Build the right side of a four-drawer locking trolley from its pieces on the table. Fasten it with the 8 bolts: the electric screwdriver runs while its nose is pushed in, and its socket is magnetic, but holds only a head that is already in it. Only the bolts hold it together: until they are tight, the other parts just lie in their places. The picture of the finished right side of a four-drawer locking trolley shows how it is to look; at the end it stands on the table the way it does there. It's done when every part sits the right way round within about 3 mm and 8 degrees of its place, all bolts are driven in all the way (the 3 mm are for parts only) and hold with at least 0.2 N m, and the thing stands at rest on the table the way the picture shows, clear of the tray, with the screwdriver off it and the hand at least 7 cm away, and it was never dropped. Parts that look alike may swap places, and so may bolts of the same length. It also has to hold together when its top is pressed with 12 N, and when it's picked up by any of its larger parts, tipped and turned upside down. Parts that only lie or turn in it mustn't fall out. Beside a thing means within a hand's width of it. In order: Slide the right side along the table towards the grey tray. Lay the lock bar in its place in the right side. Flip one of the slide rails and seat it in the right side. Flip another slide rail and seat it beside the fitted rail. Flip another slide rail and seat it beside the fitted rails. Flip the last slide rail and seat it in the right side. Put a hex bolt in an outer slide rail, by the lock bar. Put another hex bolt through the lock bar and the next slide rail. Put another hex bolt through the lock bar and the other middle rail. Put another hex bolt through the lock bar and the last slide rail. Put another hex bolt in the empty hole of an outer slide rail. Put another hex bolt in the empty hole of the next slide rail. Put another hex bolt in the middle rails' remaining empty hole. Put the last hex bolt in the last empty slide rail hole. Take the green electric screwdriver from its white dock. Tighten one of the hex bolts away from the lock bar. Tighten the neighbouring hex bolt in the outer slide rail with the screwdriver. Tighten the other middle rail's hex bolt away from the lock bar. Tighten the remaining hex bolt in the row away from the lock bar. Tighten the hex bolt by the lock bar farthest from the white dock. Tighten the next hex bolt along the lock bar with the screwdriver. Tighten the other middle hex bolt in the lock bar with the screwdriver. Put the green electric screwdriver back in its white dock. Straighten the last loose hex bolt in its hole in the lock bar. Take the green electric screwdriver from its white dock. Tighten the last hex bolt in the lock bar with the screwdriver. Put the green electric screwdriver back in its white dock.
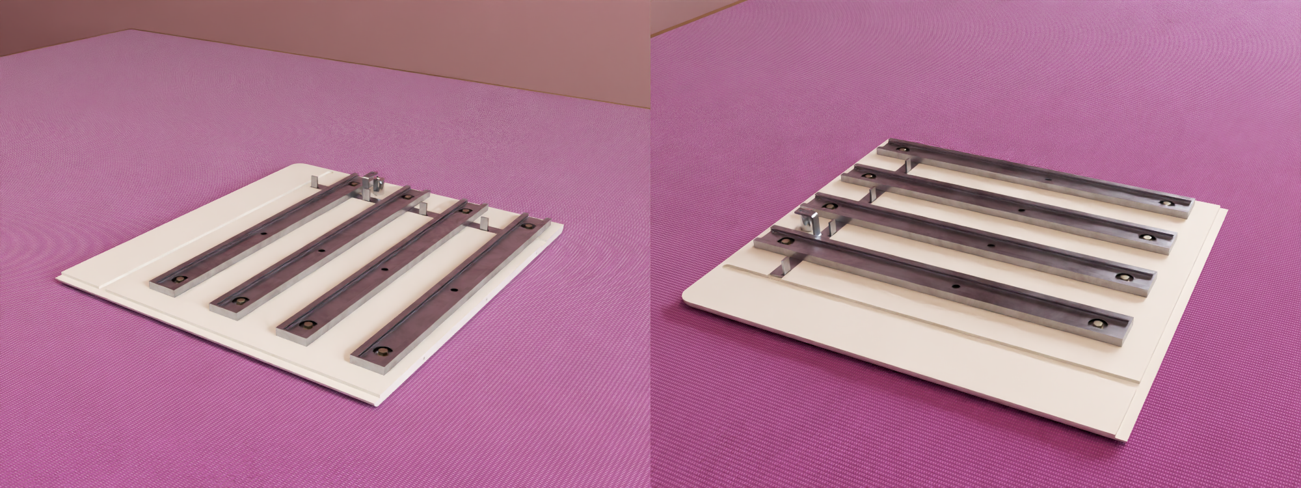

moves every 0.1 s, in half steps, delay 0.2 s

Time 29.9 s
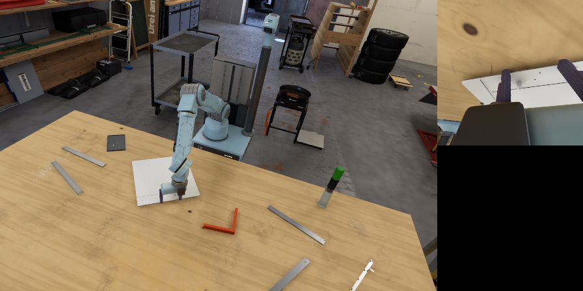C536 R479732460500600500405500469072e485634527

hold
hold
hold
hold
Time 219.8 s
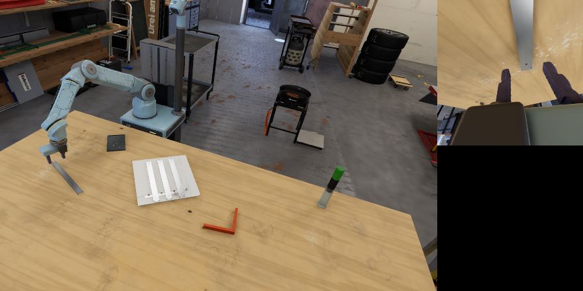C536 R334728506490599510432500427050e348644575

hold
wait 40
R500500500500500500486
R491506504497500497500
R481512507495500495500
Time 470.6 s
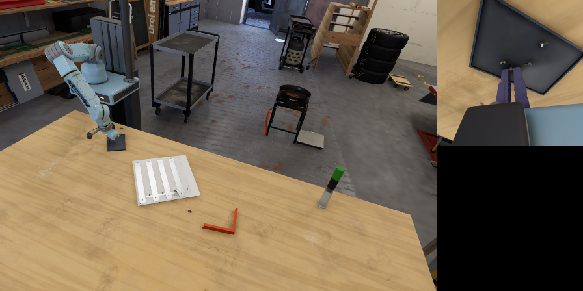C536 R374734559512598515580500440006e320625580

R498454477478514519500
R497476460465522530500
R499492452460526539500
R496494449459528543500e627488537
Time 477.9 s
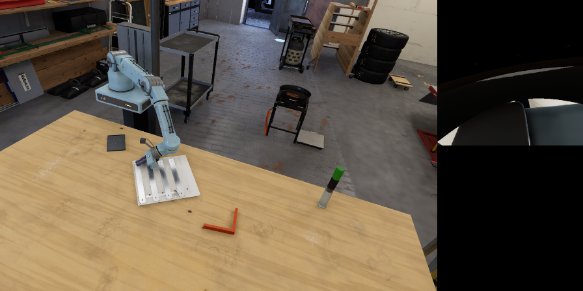C536 R420733513418549472532500405006e429656581

hold
R500502500
R498506499
R498508499
R496506499
hold
R499506498
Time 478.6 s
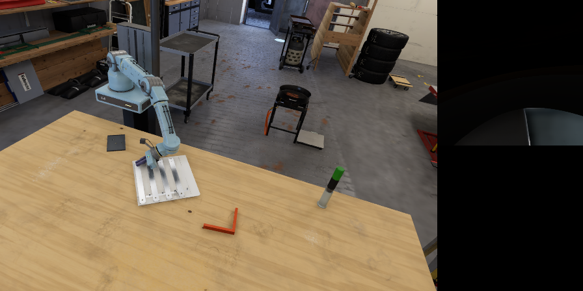C536 R420734513418549472532500405006e429657581

R499504496
R501504496
R502504499
hold
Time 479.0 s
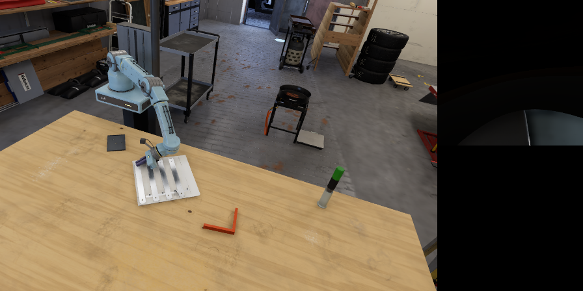C536 R420734513418549472532500405006e429658581

R502502501
R501502502
R499502504
hold
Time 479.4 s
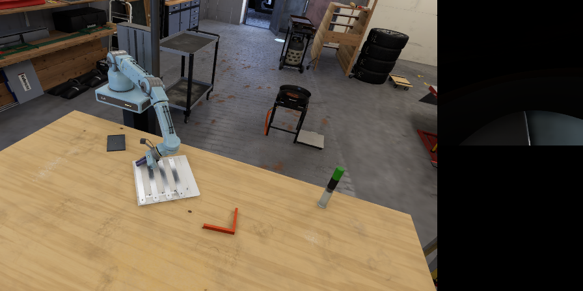C536 R420734513418549472532500405006e429657581

R498504501
R498502499
R496502499
R497502497
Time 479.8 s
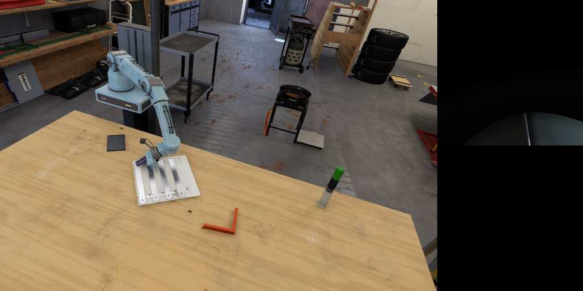C536 R420734513418549472532500405006e429657581

hold
R499504496
R499502496
R501502496
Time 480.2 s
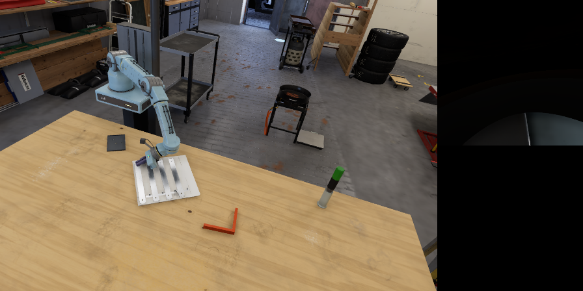C536 R420734513418549472532500405006e429657581

hold
R501502498
R499502498
hold
hold
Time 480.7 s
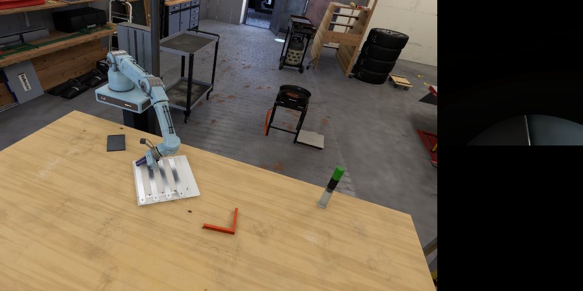C536 R420734513418549472532500405006e429657581

hold
hold
hold
R500502500
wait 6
R500500500
hold
hold
R500500500500500500514
R500500500500500500503
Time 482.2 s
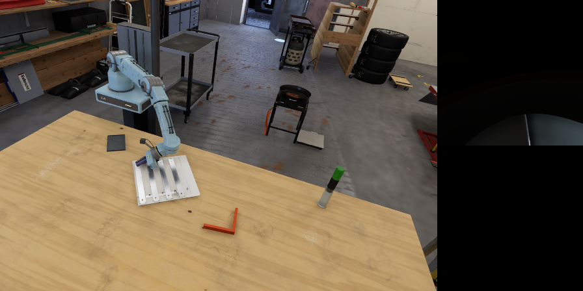C536 R420734513418549472532500405006e429657581

hold
hold
hold
hold
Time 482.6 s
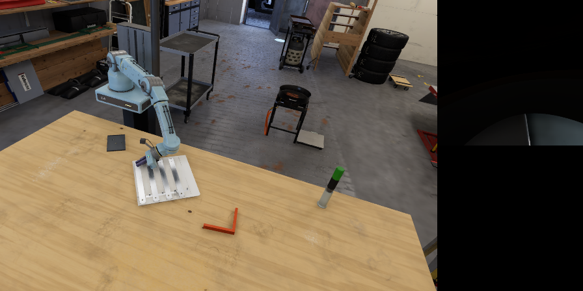C536 R420734513418549472532500405008e429657581

hold
hold
hold
hold
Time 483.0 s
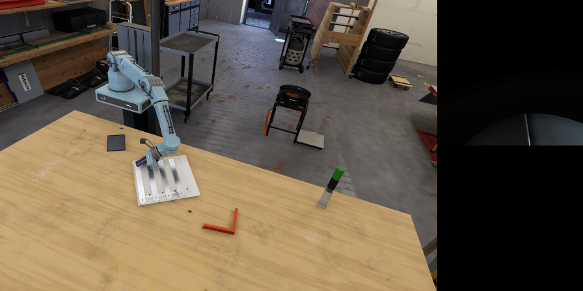C536 R420734513418549472532500405008e429657581

R500500500500500500503
hold
hold
hold
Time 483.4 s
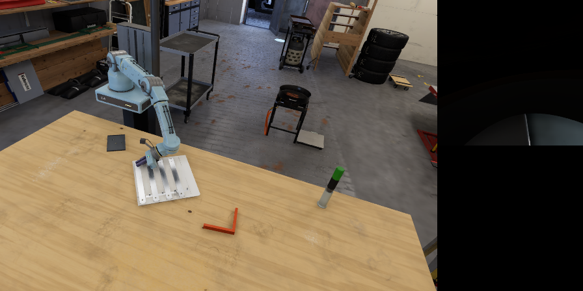C536 R420734513418549472532500405012e429657581

hold
hold
hold
hold
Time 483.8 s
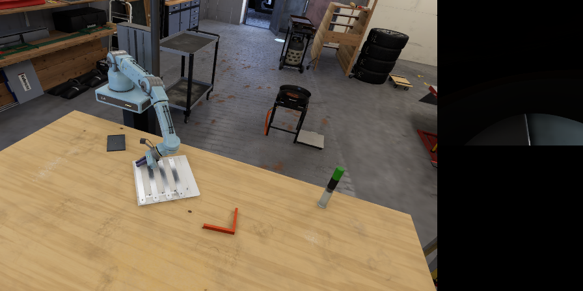C536 R420734513418549472532500405011e429657581

hold
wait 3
R500498500
R499496502
R499492502
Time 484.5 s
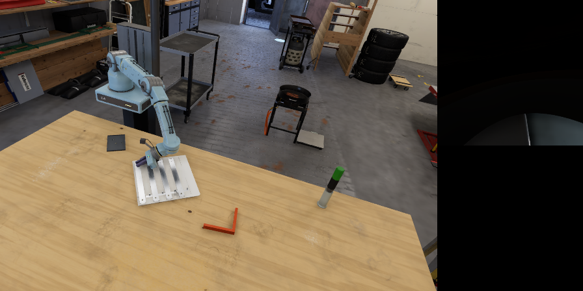C536 R420734513418549472532500405011e429657581

R499488502
R501486502501500498500
R505490504502500492500
R508496502505500483500
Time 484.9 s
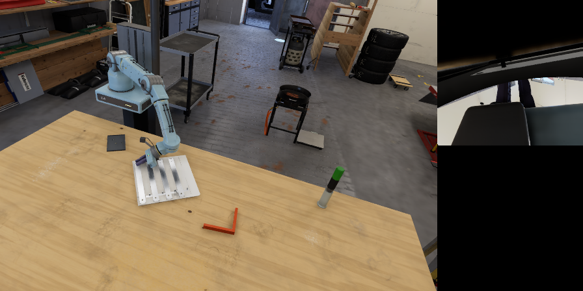C536 R420732513418550472532500405011e429654581

R516500502510500470500
R524500504516500459500
R529498506518502451500
R531496509519502445500
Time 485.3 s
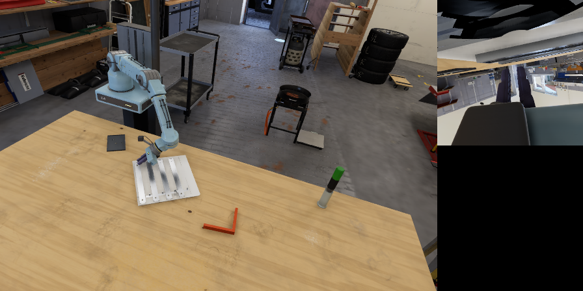C536 R423731514430568476533500405011e424644578

R533496509518500443500
R535494510517500445500
R535494508519500447500
R529494506517500453500
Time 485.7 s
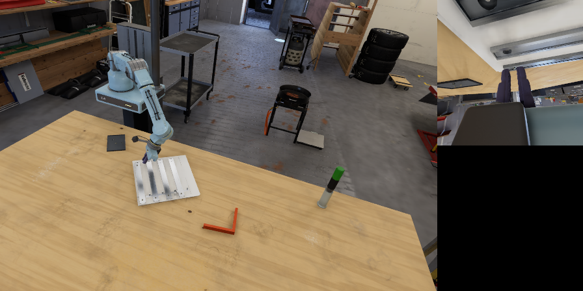C536 R431730516464592488532500405011e409631572

R522494504512500464500
R515496504507502475500
R510500503504502487500
hold
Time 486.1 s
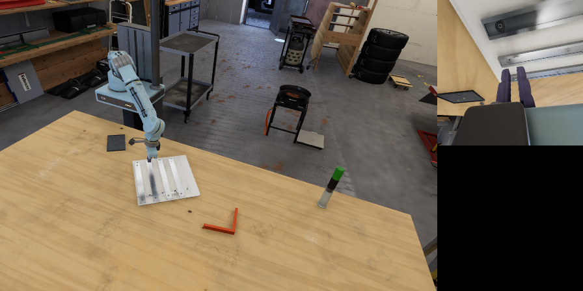C536 R436729517490599496532500405011e397628567

R500500500
hold
hold
hold
hold
